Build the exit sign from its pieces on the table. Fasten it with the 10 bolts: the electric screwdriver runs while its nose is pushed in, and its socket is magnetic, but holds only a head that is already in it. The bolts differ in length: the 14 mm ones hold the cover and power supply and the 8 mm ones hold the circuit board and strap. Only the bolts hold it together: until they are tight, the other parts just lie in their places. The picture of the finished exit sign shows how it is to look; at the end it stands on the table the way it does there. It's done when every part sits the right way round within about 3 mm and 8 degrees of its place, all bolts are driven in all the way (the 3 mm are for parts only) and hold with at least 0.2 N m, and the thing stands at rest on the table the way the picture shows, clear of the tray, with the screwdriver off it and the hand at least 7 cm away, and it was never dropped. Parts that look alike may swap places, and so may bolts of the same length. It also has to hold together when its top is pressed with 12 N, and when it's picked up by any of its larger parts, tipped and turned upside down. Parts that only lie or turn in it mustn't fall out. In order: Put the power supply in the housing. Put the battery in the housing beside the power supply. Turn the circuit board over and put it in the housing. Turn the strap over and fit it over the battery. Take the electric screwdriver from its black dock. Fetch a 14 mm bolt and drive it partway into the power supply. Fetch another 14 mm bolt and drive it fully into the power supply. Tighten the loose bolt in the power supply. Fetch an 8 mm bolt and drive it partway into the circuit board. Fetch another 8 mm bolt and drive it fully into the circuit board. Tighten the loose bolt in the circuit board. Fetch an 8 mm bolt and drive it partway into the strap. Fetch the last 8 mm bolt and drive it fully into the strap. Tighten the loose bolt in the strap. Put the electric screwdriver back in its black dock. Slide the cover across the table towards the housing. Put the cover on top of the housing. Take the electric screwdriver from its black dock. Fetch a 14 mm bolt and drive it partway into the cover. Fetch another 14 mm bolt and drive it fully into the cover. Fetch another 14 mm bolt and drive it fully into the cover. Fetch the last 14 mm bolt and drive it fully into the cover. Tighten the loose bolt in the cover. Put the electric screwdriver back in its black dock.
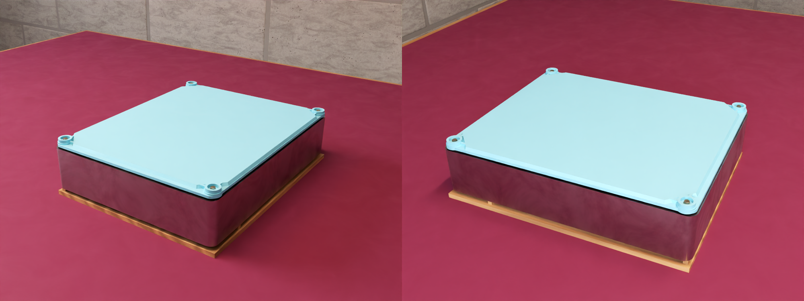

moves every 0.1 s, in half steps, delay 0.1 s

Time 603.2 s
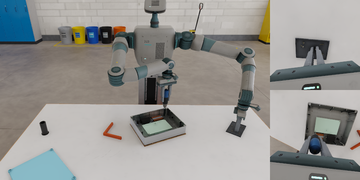C527 R552680555500600500408500462037e471622531 L674725529499600501456500410010e695613599

hold
hold
L497490503
L497476503
L499462504
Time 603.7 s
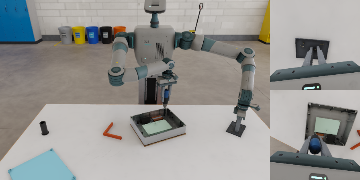C527 R552680555500600500408500462037e471622531 L674725529500600500456500410017e695613599

L500456503
L499460501
L496470501
L499478501
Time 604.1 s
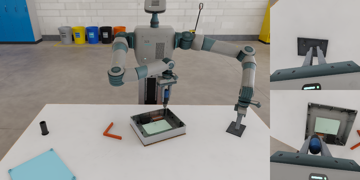C527 R552680555500600500408500462037e471622531 L674719529500600500456500410017e696611601

L499486501
L499490501
hold
hold
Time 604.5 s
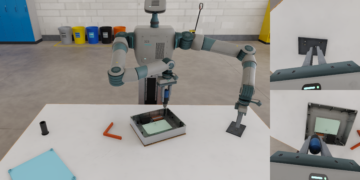C527 R552680555500600500408500462037e471622531 L674716529500600500456500410017e697610602

hold
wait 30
L497496503500498500492
L497498503501484499500
L500500503504466496500
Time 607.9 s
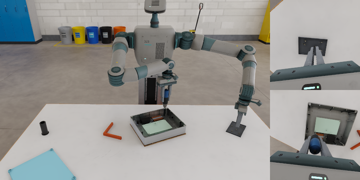C527 R552680555500600500408500462037e471622531 L674716529500600500457500410009e697610602

L501502504507446493500
L501502504507430490500
L500502506506422489500
L500504506504420487500
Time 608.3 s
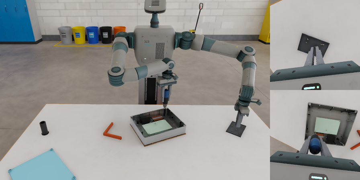C527 R552680555500600500408500462037e471622531 L674717529503600505488505401009e696611600

L503504506506420486500
L503504506504420484500e488510472
L501502504503420483500
L501502504501422482500
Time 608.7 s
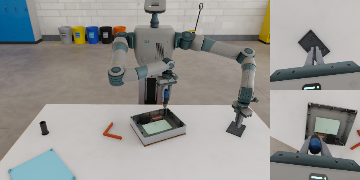C527 R552680555500600500408500462037e471622531 L675718530508599510534507406009e694613597

L501502504500428483500
L501502504500438486500
L500502503500454489500
L500500503500470492500
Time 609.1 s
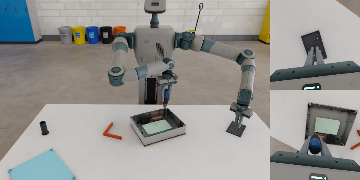C527 R552680555500600500408500462037e471622530 L675719530512598515569503428009e693615593

L500498503500484494500
L499496504500492497500
L497496503
L497498503500498500500
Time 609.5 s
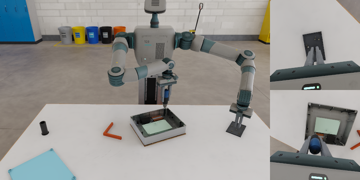C527 R552680555500600500408500462037e471622530 L676719531513598517576501435009e692615592

L499498501
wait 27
L497498503
L497502503
L499508504
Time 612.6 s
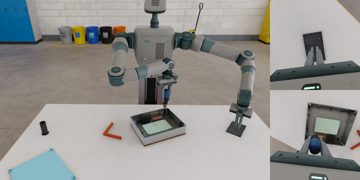C527 R552680555500600500408500462037e471622530 L675719531513598517577501436009e692616592

L500512503
L501512504
L501512504
L500510506
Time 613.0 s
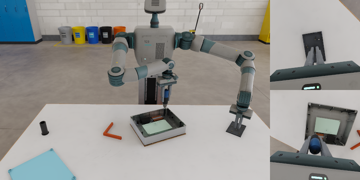C527 R552680555500600500408500462037e471622530 L676721531513598517577501436009e692616592

L499508504
L499506504
L500504503
L500502503
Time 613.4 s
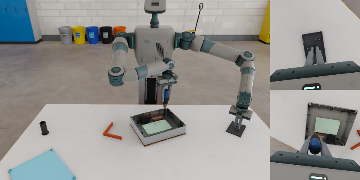C527 R552680555500600500408500462037e471622530 L676723531513598517577501436009e692617592

L500502503
hold
L499502501
hold
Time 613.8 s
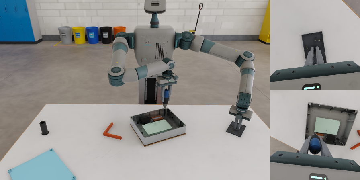C527 R552680555500600500408500462037e471622530 L676724531513598517577501436009e692618592

L499502501
L499498501
hold
hold
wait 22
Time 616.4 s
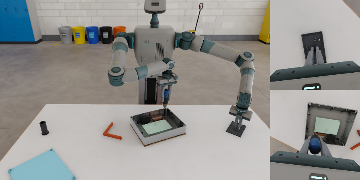C527 R552680555500600500408500462037e471622530 L676724531513598517577501436009e692618592

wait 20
L497498503500500500497
hold
L497498503500500500497
hold
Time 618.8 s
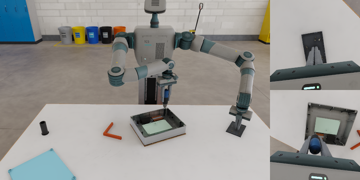C527 R552680555500600500408500462037e471622530 L676724531513598517577501436002e692618592

hold
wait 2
L499496501499500499506
hold
hold
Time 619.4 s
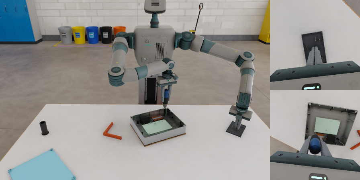C527 R552680555500600500408500462037e471622530 L676724531513598517577501436001e692618592

L500498503500500500500
hold
hold
hold
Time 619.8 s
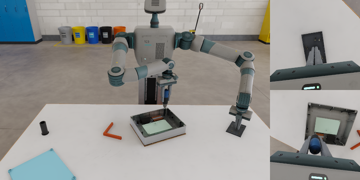C527 R552680555500600500408500462037e471622530 L676724531513598516577501436002e692618592

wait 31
R499494501 L496494501
R497478503 L490476499500502506500
R499456501e503456489 L480454494500506511500
R501430496500504500500e506420483 L445450482499514527500
R506416486500508500500 L406460467497524540500
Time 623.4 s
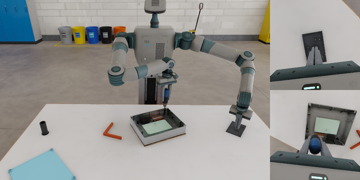C527 R552678555500600500408500462037e472620530 L675722531511598516576503435002e692617593

R515426459500514500500 L381472456496530550500
R525446432500518500500 L370478450493532552500
R532466411500522500500 L367478447492530554500
R535474405499522499500 L365478446489530554500
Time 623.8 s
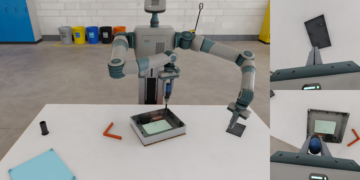C527 R554666549500600500405500468037e473608528 L658716524488598515562519424002e691617590

R536478404499522499500 L367478447486530554500
R536480404499520499500 L367478447482528552500
R537482402499520499500 L370476447479526552500
R537482402497520500500 L371474446478526554500e463544461
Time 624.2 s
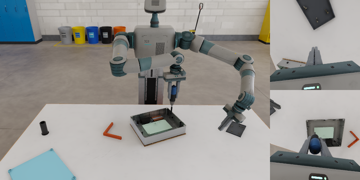C527 R561663532500600501402500481037e477605527 L636713515461591512540529413002e686622584

R537480402497522500500 L371472446476526552500
R536478404497522500500 L371474446474524553500
R536478404497522500500 L370472447471520550500
R536478404497520500500 L368470451469518551500
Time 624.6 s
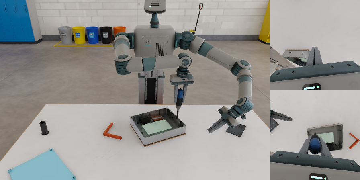C527 R568660516499600501400499493037e484602527 L614709505437577509518525405002e680630577

R536478404497520500500 L368472451468516550500
R535482411499520499500 L371476451466516548500
R525498432497516497500 L382480460471512541500
R514514457496510499500 L398484475478508528500e446548475
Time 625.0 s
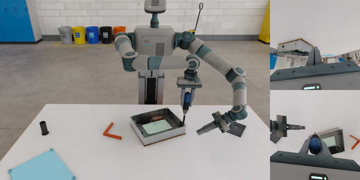C527 R574657499499600501400499505037e495598529 L593705496418557504502510401002e670641572

R504518482 L424488489487502516500
R500516497497502500500 L449492498493500507500
R497510503 L470494502
R497506503 L483496503
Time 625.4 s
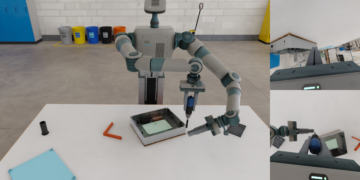C527 R576660494500600500400500509037e499599529 L578703492411546502498500400002e664648569

L492498503
hold
hold
R499496504
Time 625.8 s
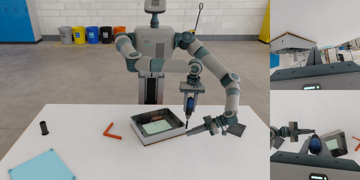C527 R576662493500600500400500510037e499599529 L577703492411545502498500400002e663648569

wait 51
R497496503
R497500500
R497504500
R496510499
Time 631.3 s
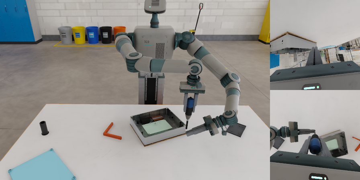C527 R576662493500600500400500510037e499600529 L577703492411545502498500400002e663648569

R496512499
R496512499
R494510500
R496508501 L497496503
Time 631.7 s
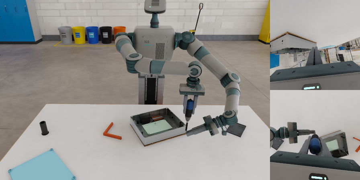C527 R576665493500600500400500510037e499601530 L577703492411545502498500400002e663648569

R497506503
hold
R499500504
hold
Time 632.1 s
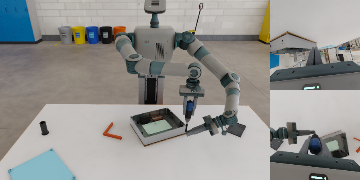C527 R576667493500600500400500510037e499602530 L576703492411545502498500400002e663648569

R499498504
R497498503
R499498501
hold
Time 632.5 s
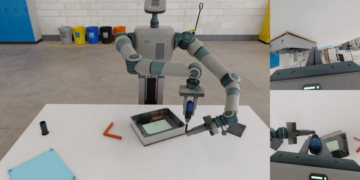C527 R576667493500600500400500510037e499602530 L576703492411545502498500400002e663648569

R500496503
hold
R497494506
hold
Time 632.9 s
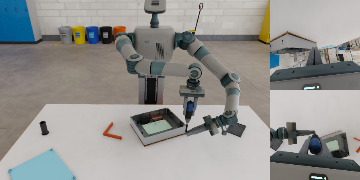C527 R576667493499600500400499510037e499602530 L577703492411545502498500400002e663648569

R494496506
hold
R494496503
R496496501
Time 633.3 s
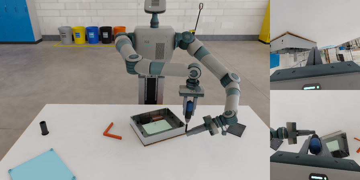C527 R576667493500600499400500510037e498603530 L576703492411545502498500400002e663648569

R497496500
R497496500501500501500
R499494501
R500494503
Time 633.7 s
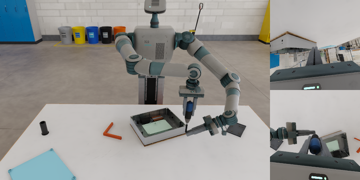C527 R576668492500600500400500510037e498603530 L576703492411545502498500400002e663648569

R500496506
hold
R497496506
R496496504
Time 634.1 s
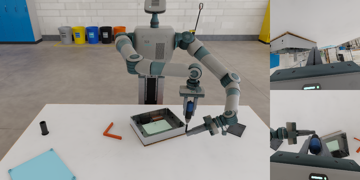C527 R576668493499600500400499510037e499603530 L577703492411545502498500400002e663648569

hold
L499496501
R497496503
hold
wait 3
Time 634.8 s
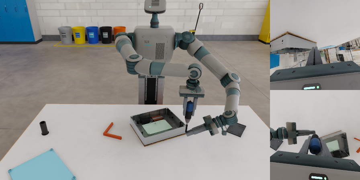C527 R576668493500600500400500510037e499603530 L577703492411546502498500400002e663648569

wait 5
L497498503500500500514
L497498503500500500506
hold
hold
hold
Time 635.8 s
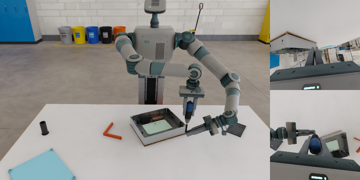C527 R576668493500600500400499510037e499603530 L576703492411545502498500400006e663648569

hold
R497490503
R497480503
R497470503
R497466503
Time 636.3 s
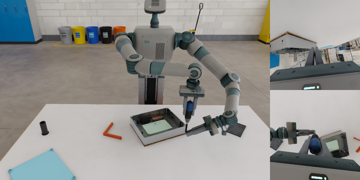C527 R576667493500600500400499510037e499602530 L576703492411545502498500400006e663648569

R497470503
hold
hold
hold
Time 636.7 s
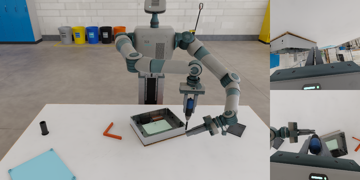C527 R576663493500600500400499510037e499600529 L576703492411545502498500400006e663648569

hold
hold
hold
hold
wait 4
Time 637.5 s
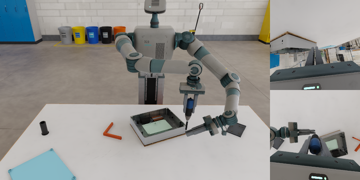C527 R576663493500600500400499510037e499600529 L576703492411545502498500400006e663648569

hold
hold
hold
hold
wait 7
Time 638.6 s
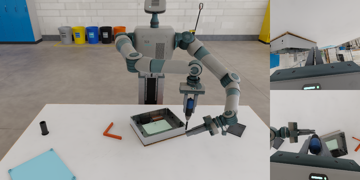C527 R576663493500600500400500510037e499600529 L576703492411545502498500400006e663648569

hold
hold
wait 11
R490496513499498499500 L516498501
R479498530499496499500 L541498501
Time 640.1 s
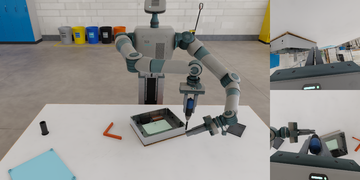C527 R576663493500600500400499510037e499600529 L576703492411545502498500400006e663648569

R462500550500490500500 L575502507496500487500
R450500568500486500500 L602506519488500472500
R440498581501484501500 L618510532481500456500e575434540
R436498585501482501500 L623514546480502446525
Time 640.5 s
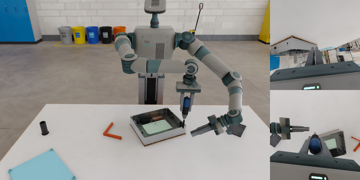C527 R571663499500600499400500505037e491601528 L587704493414551501498498400006e668645572

R434498590503482500500 L623516554478502442500
R433502591503482500500 L625516559480502441500
R433502591503482500500 L625516559481504439500
R434502590501482501500 L625516559483506441500
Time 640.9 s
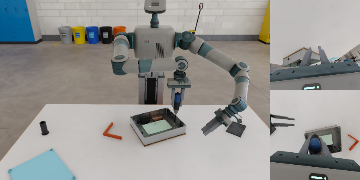C527 R561664513500600499400500495037e477603527 L608707501434575494495487401031e682632582

R436502588501482501500 L625514559484506439500
R436504588500482500500 L625512559485506438500
R436504588500480500500 L626508557485508438500
R431504590501480501500 L629508557488508438500
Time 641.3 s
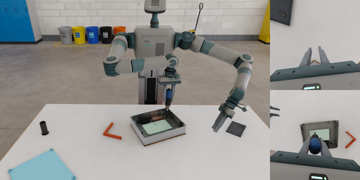C527 R550665527500600499401500484037e465605528 L629710511464592487486481403031e691621592

R431502590503482500500 L628508558491508438500
R434502590503482500500 L626506560492508436500
R436504588501482501500 L626504560492508436500
R437506587501480501500 L623502560495508436500e511484525
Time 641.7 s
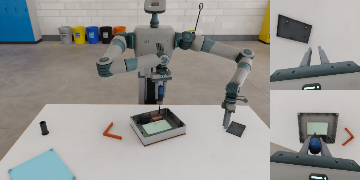C527 R539666542501600499404501474037e455607529 L651712521498598482474482405031e695616601

R447524574501482501500 L626500560497506435500
R464548554501486501500 L625498556498506436500
R479562533 L612504549500506441500
R490560516 L594518539501504450500
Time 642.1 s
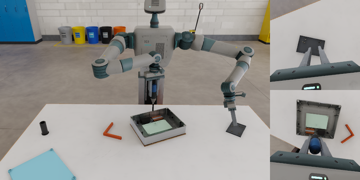C527 R530670554501600499407500464037e449611531 L672712531533592479465491407031e697613606

R494544506500498500500 L564526524500502466500
R497528503 L537528514501502482500
R497516503 L514520506
R497508503 L504514504
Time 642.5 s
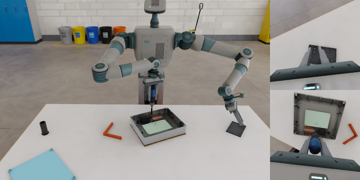C527 R529679556500600500407500462037e448618533 L685716536552583478462500407031e697616606

hold
hold
hold
L499498501
